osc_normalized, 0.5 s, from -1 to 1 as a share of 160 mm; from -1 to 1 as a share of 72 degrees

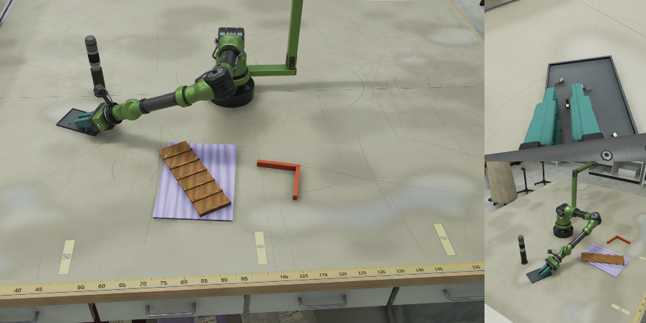R 164 -502 23, -32 -84 -44, -93 36 0, 17. Camera 1506 -97 1079, -73 7 -68, 8 100 2

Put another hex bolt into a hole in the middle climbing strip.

[-0.002, -0.003, -0.020, 0.001, -0.005, -0.001, 0.76]
